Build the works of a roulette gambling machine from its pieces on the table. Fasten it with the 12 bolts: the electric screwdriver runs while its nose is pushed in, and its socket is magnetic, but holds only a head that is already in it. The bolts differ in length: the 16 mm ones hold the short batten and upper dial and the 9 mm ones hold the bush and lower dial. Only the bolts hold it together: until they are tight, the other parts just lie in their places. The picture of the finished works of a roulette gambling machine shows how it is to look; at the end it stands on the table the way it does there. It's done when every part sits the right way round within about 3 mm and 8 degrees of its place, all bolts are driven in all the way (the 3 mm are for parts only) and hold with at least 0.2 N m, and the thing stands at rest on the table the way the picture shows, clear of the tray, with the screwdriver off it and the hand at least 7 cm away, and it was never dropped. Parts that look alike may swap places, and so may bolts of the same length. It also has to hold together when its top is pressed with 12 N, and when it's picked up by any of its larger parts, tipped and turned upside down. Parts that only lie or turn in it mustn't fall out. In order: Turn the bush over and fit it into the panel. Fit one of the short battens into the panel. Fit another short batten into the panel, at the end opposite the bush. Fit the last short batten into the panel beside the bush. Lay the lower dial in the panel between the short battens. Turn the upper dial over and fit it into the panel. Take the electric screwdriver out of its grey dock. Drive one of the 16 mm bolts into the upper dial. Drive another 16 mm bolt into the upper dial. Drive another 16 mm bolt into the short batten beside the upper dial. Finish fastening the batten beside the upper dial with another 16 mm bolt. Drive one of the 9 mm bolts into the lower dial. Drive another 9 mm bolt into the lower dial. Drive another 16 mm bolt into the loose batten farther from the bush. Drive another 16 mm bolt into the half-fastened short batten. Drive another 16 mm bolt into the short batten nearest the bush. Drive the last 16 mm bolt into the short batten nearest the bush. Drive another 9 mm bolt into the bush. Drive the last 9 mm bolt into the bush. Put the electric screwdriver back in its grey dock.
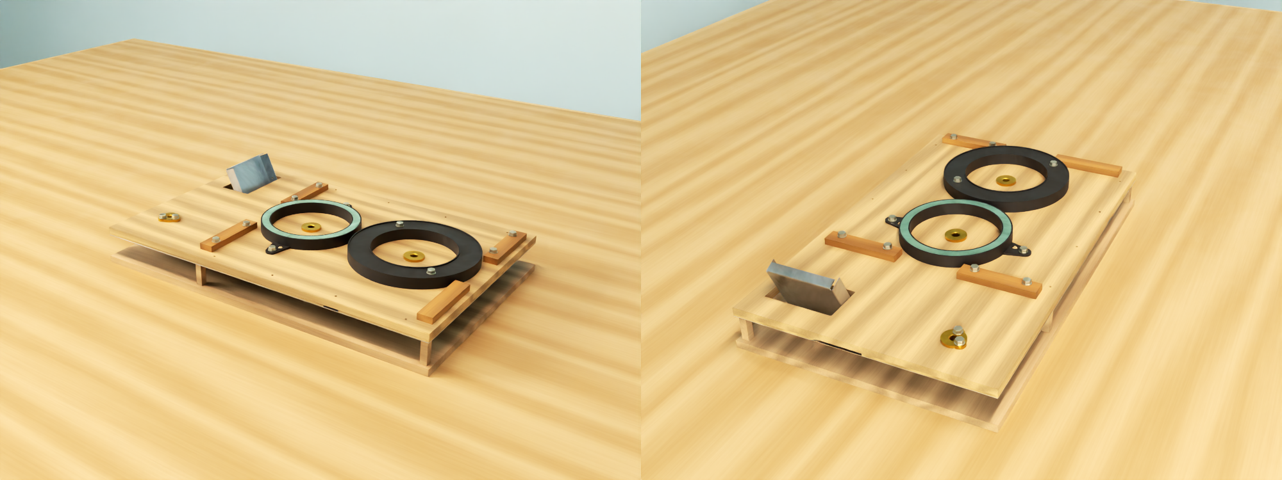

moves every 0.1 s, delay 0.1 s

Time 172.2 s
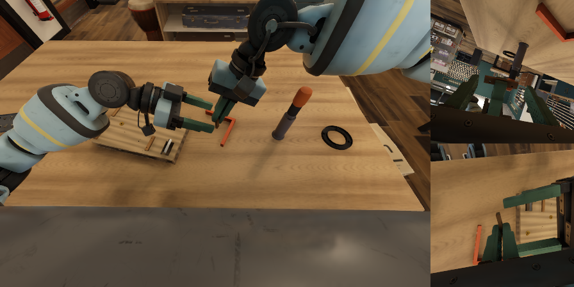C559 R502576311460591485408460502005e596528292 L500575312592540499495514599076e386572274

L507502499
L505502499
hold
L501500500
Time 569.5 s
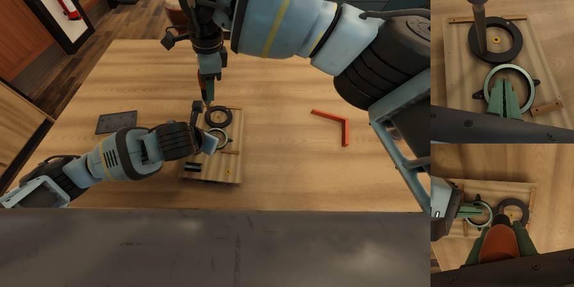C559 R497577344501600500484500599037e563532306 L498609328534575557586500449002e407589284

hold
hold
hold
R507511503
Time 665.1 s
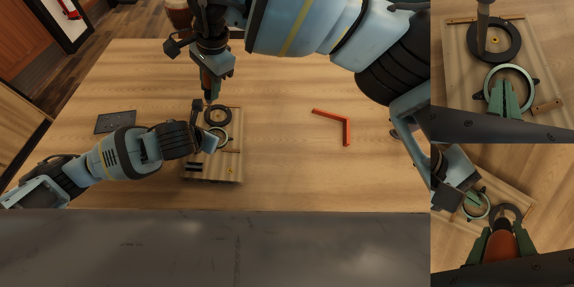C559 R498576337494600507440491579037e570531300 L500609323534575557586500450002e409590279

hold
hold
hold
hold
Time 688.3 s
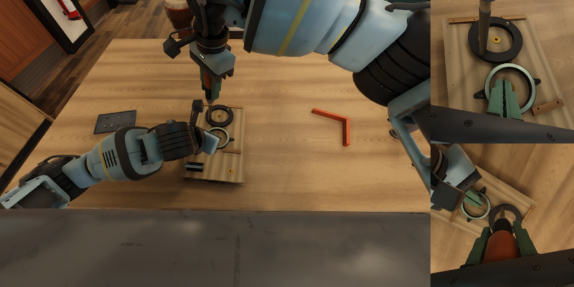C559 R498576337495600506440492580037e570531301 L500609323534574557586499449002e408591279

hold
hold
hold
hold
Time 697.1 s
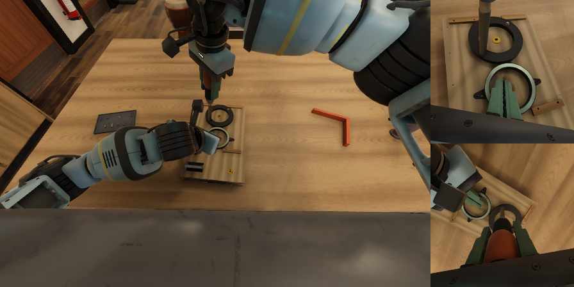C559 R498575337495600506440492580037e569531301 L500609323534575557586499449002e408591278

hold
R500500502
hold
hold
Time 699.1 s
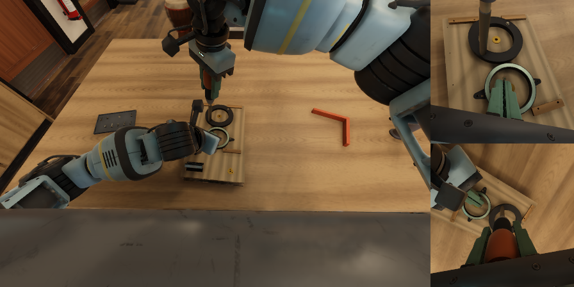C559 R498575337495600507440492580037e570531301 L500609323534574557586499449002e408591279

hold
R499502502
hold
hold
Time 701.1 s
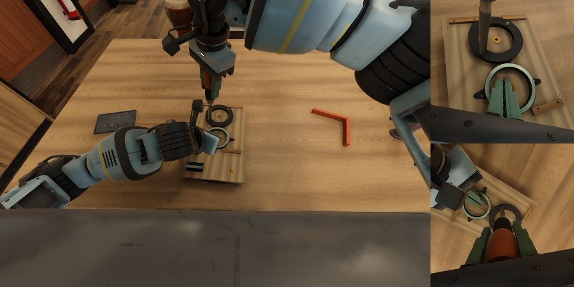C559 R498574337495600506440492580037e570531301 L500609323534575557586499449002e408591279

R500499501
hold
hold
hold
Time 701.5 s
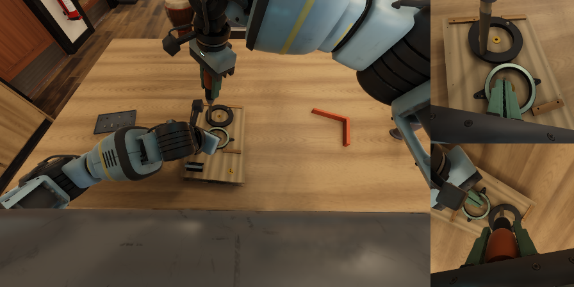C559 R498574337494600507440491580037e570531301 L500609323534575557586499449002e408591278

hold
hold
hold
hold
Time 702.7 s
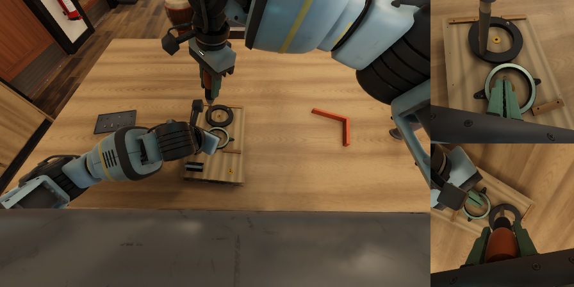C559 R498574337495600506440492580036e570530301 L500609323534574557586499449002e408591279

hold
hold
hold
hold
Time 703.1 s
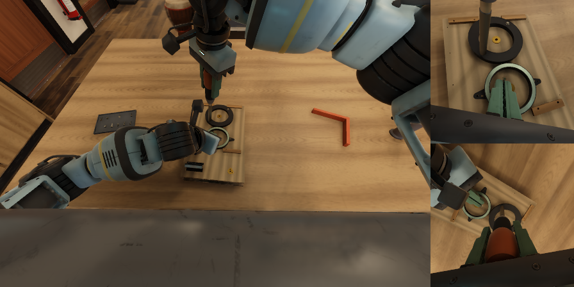C559 R498574337494600507440491580037e570530301 L500609323534574557586499449002e408591279

hold
hold
hold
hold
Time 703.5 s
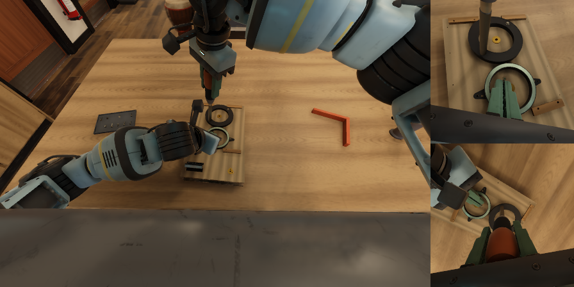C559 R498574337494600506440491580036e570530301 L500609323534574557586499449002e408591279

hold
hold
R499503502
R499502502
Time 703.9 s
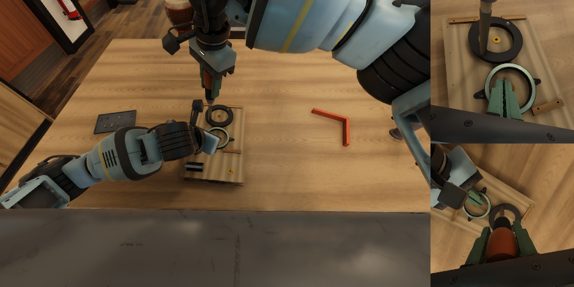C559 R498574337494600507440491580036e570530301 L500609323534574557586499449002e408591279

hold
hold
hold
hold
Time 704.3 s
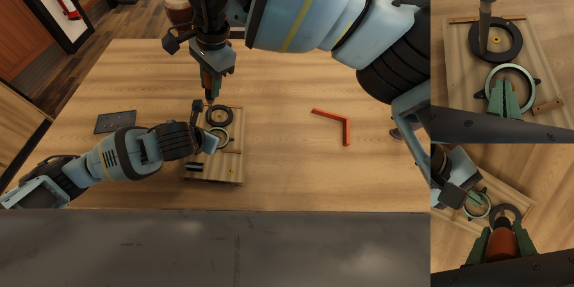C559 R498574337495600507440491580037e570530301 L500609323534574557586499449002e408591279

hold
hold
hold
hold
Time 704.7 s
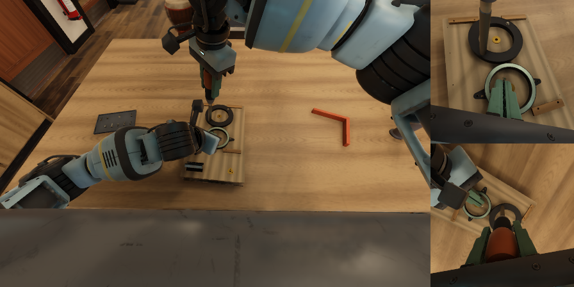C559 R498574337494600507440491580037e570530301 L500609323534574557586499449002e408591279

hold
hold
hold
hold
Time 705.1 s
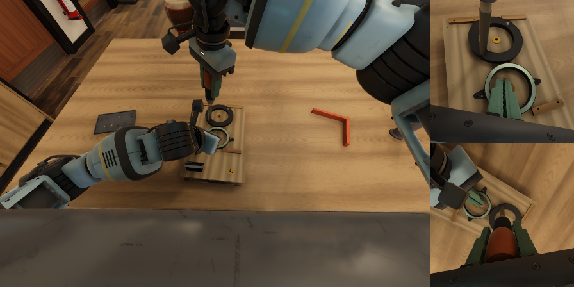C559 R498574337494600507440491580036e570530301 L500609323534574557586499449002e408591279

hold
hold
hold
hold
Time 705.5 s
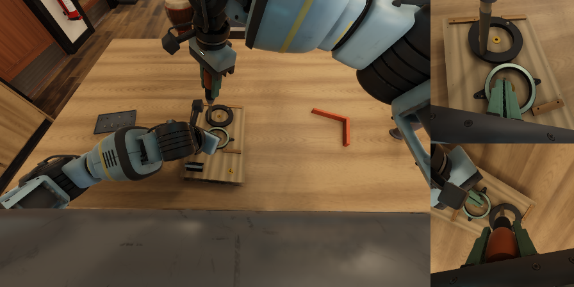C559 R498574337494600507440491580037e570530301 L500609323534574557586499449002e408591279

hold
hold
R499501502
R498500502
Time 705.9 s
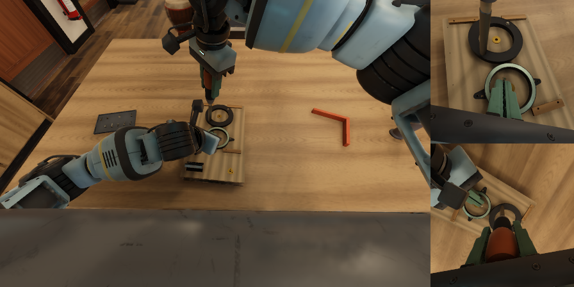C559 R498574337495600506440492580037e570530301 L500609323534574557586499449002e408591279

R499499502
R499499501
hold
hold
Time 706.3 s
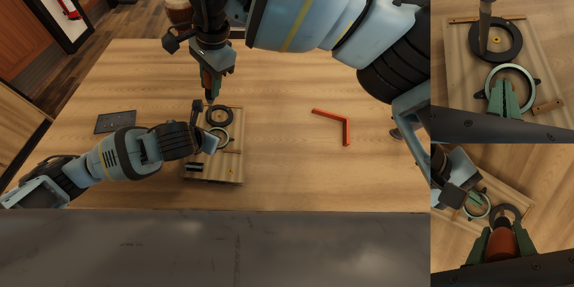C559 R498573336494600507440491580037e570530301 L500609323534575557586499449002e408591279

R499499502
hold
hold
hold
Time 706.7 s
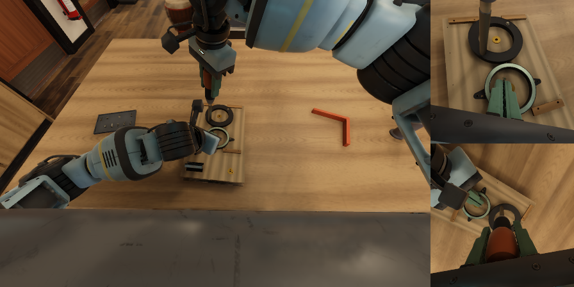C559 R498573337494600506440491580037e570530301 L500609323534575557586499449002e408591278

hold
hold
hold
hold
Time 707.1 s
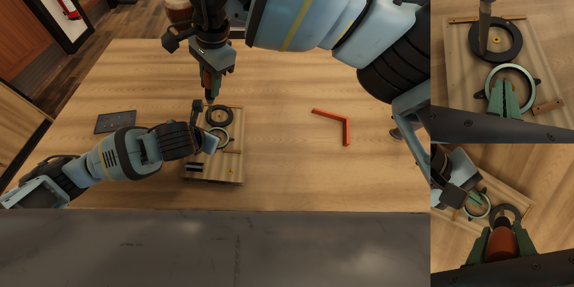C559 R498573336495600506440492580037e570530301 L500609323534575557586499449002e408591279

hold
hold
hold
hold
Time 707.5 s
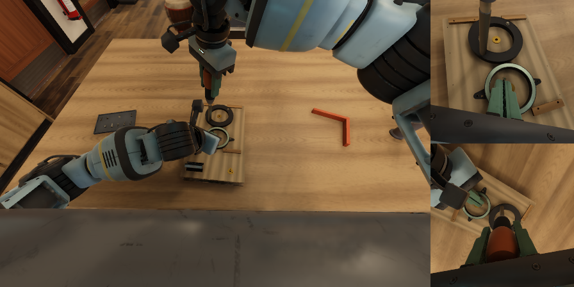C559 R498573337494600507440491580037e570530301 L500609323534575557586499449002e408591279

hold
hold
hold
hold
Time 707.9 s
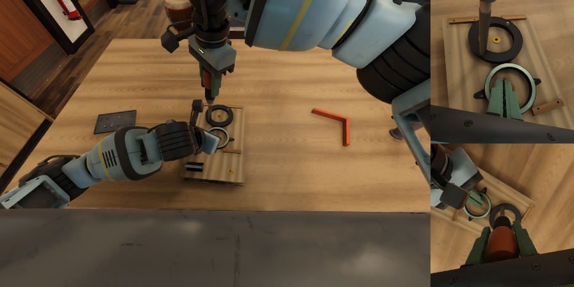C559 R498573337494600507440491580037e570530301 L500609323534575557586499449002e408591279

hold
hold
R499503502
R499502502
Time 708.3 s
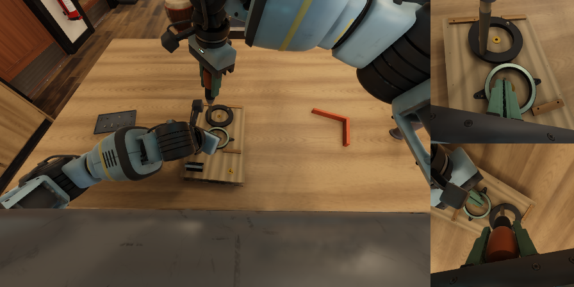C559 R498573336495600506440492580037e570530301 L500609323534574557586499449002e408591279

hold
hold
hold
hold
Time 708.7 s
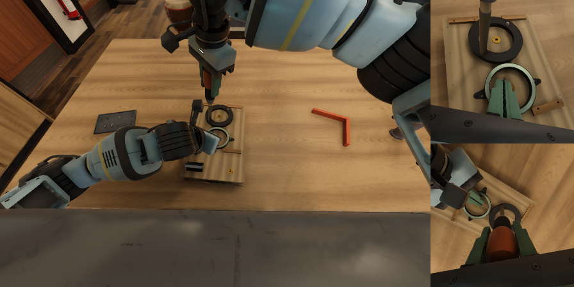C559 R498573337494600507440491580036e570530301 L500609323534574557586499449002e408591279

R499503502
R499502502
hold
hold
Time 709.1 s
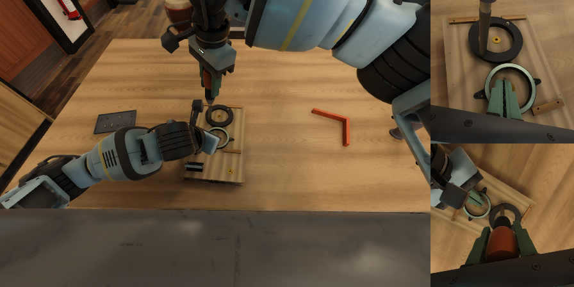C559 R498573337494600507440491580037e570530301 L500609323534574557586499449002e408591279

hold
hold
hold
hold
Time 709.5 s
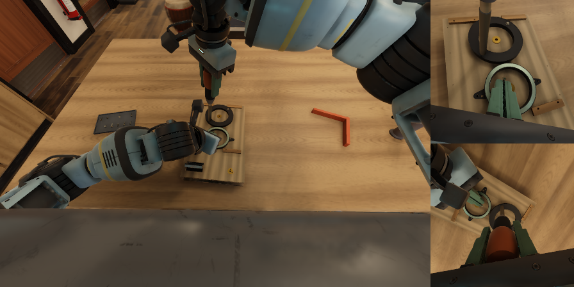C559 R498573337495600506440492580036e570530301 L500609323534574557586499449002e408591279

hold
hold
hold
hold
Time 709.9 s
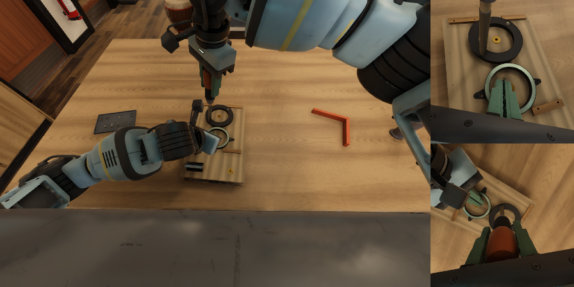C559 R498573337494600507440491580037e570530301 L500609323534574557586499449002e408591279

hold
hold
hold
hold
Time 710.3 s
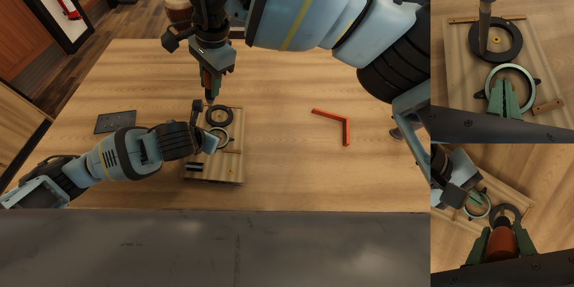C559 R498573337494600507440491580037e570530301 L500609323534574557586499449002e408591279

R499503502500500500515
hold
hold
hold
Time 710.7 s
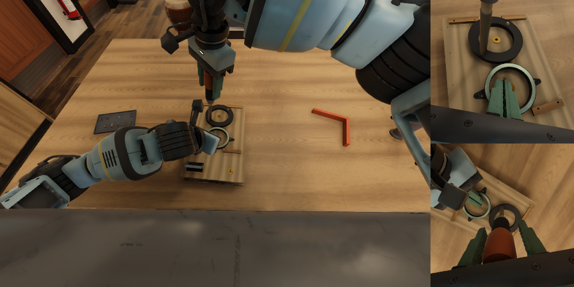C559 R498573337495600507440491580052e570530301 L500609323534575557586499449002e408591279

R500500501500506501500
R500500502499517502500
R500501502499525502500e501496499
R499502502499530502500 Le499500496
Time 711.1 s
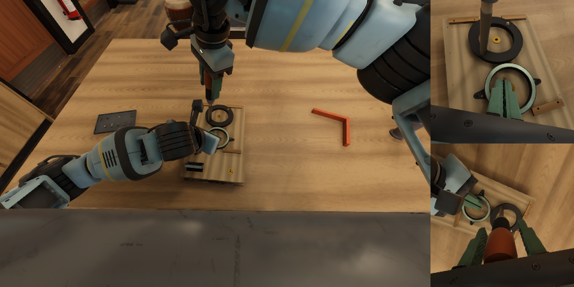C559 R498573337494600507460491591052e570529300 L500609323534575557586499449002e408590278

R499502502499534502500
R501504501499536502500
R501498502500539503500e502493499
R500499502499541503500 Le500502498
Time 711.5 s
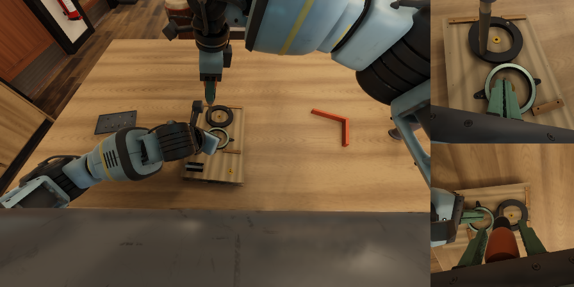C559 R498574337495599510514491599052e571530301 L500610323534575557586499449002e408590278

R499500501499543503500
R500502500498545503500
R500499501499546503500e499494499
R500501501499548503500
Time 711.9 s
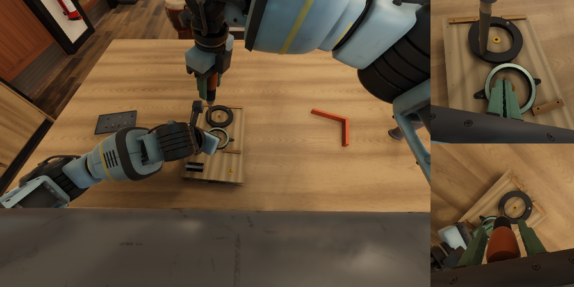C559 R497572342497599511574495567052e569527305 L499609328535575557586499448002e407589283

R499501502499548503500
R500502501499548504500
R500501501499548504500
R500501501499547503500
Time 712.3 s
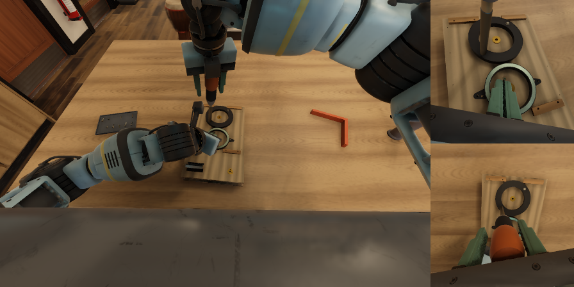C559 R497573342499599511600501501052e568528305 L499610328535575557586499448002e407589284

R499501501498545503500
R499501501498544503500
R499501501499543503500
R499501502499540503500e498496500
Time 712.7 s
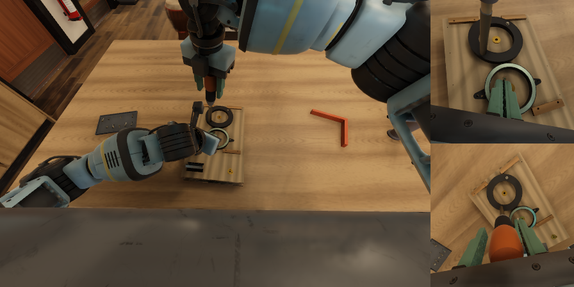C559 R497574342501600509578505438052e566528305 L499610328535575557586499448002e407589284

R500501502499537502500
R500501501499535502500
R499500501499532502500
R499501501499529502500
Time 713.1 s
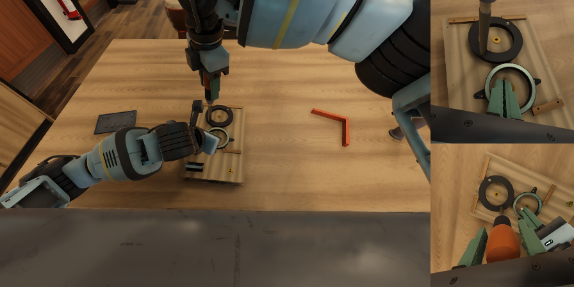C559 R498574336502600507536506407052e566527300 L500610323534575557586499449002e408591278

R499501501499521502500
R499501501500509501500
R500501502500502500500
hold
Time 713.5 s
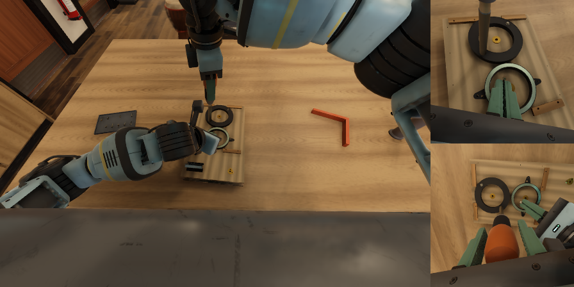C559 R498574336501600506517506402052e566527300 L500610323534575557586499449002e408591278

hold
hold
hold
hold
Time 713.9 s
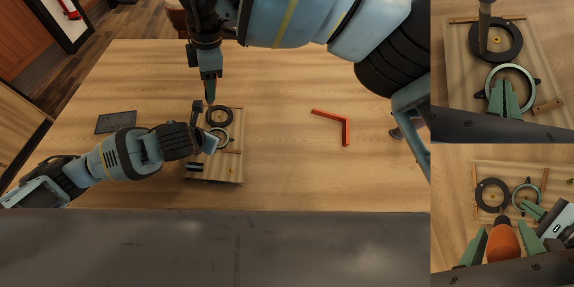C559 R498574337501600506518506402052e566527300 L500610323534575557586499449002e408591278

hold
hold
hold
hold
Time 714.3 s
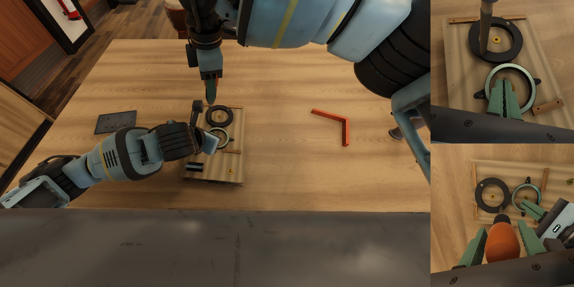C559 R498574337501600506518506402052e566527300 L500610323534575557586499449002e408591278

hold
hold
hold
hold
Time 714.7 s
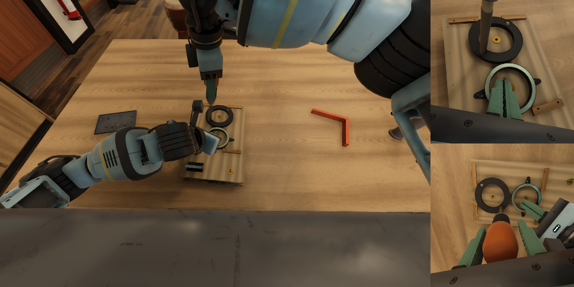C559 R498574337501600506518506402052e566527300 L500610323534575557586499449002e408591278

hold
hold
hold
hold
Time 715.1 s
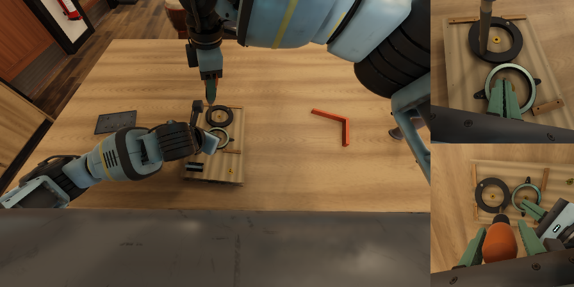C559 R498574337501600506518506402052e566527300 L500610323534575557586499449002e408591278

hold
hold
hold
hold
